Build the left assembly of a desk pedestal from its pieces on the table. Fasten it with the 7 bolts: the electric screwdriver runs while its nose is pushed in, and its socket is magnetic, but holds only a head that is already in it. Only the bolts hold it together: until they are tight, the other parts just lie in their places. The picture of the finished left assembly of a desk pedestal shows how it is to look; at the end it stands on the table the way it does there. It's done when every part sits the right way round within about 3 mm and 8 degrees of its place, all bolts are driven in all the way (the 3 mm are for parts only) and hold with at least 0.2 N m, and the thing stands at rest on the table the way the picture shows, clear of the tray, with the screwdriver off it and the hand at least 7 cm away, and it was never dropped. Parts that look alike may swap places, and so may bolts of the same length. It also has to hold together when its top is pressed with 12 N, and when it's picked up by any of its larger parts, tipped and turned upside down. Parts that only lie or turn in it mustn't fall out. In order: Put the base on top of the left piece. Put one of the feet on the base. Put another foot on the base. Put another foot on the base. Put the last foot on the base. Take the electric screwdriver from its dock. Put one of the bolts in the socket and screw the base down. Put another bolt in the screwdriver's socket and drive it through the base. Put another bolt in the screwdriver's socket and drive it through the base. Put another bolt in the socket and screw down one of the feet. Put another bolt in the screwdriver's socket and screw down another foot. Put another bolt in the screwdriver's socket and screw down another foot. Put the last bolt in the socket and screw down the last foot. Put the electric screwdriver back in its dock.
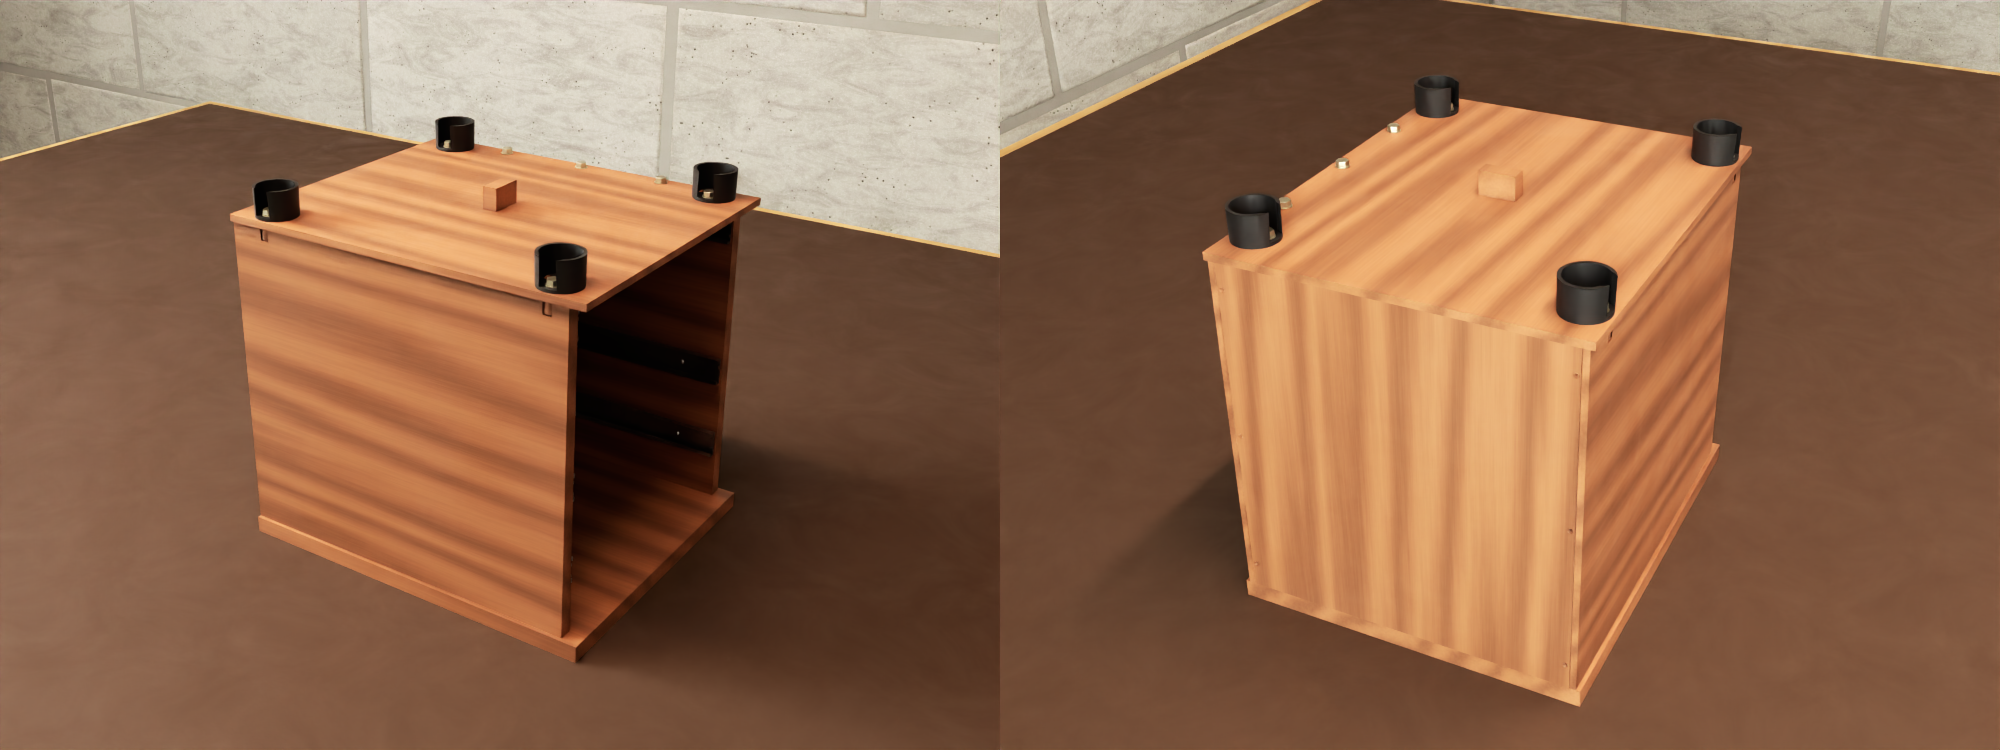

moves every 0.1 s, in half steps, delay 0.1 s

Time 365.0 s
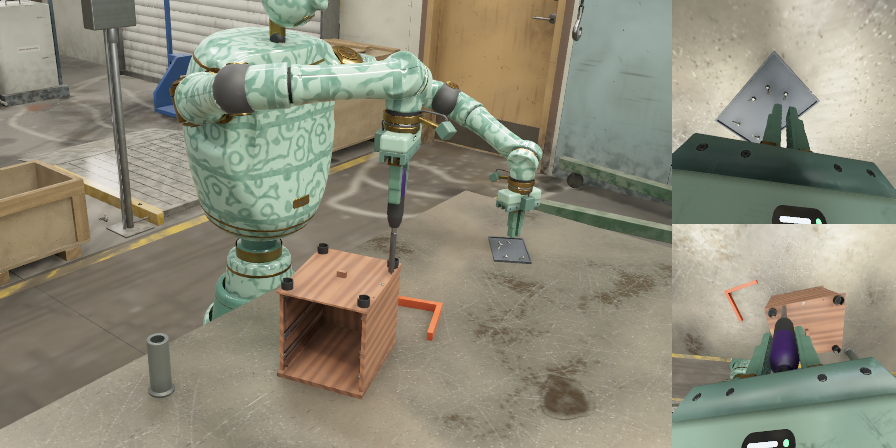C523 R531618552500600500465500406031e460571559 L626695687500600499589501545008e580615737

R498506500
R498510500
R500498500500500500500
hold
hold
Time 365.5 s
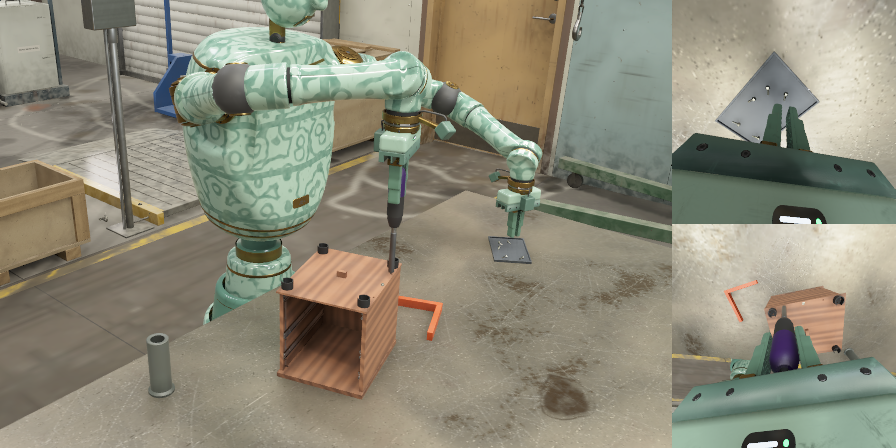C523 R531618552500600500465500406031e460571559 L626695687500600499589501545008e580615737

hold
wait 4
R498502500
R498504500
R498506500
R500506500
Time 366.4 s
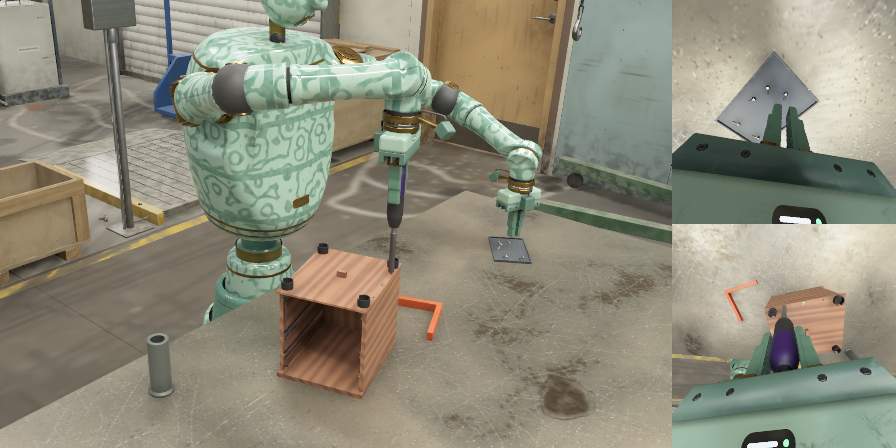C523 R531618552500600499466500406031e460571559 L626695687500600499589501545008e580614737

R500506500
hold
R498506500
R498508500
hold
